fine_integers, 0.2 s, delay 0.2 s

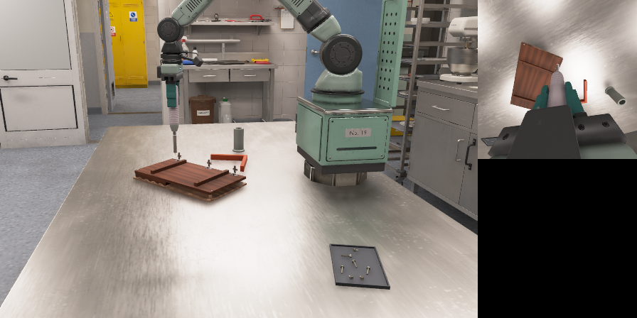R 501 -155 224, 1 0 -100, -24 -97 0, 32. Camera 513 1210 443, -16 -94 -29, -99 16 0
50113,-15532,22425,31164,-3847,149,3159

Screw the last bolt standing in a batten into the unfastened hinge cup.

50112,-15526,21416,31173,-3724,173,0
